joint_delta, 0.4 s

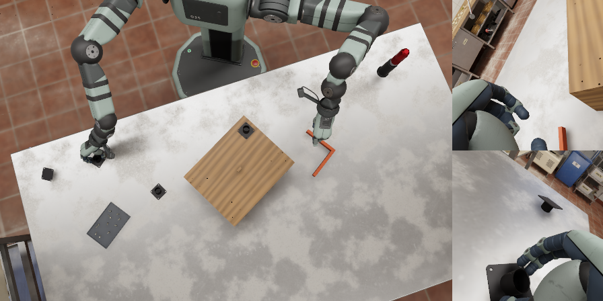R joints 99 24 39 66 50 15 29, 642 -340 17, 25 11 -96, 41 -91 1, 35, tips 12 16 104, 20 63 105, 5 63 105, -8 34 55. L joints 171 83 34 117 80 5 -53, 433 422 244, 0 1 -100, -99 -14 0, 16, tips 14 -19 91, 14 -59 92, 6 -36 62, -8 -34 55. Torso joints 680. Base. Camera 723 191 1418, -15 -3 -99, -20 98 0

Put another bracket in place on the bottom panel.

R500500500500500500500486t500507500i500491500m500491500r500500499 Lt500500500i500500500m500500500r500500500 B500500500
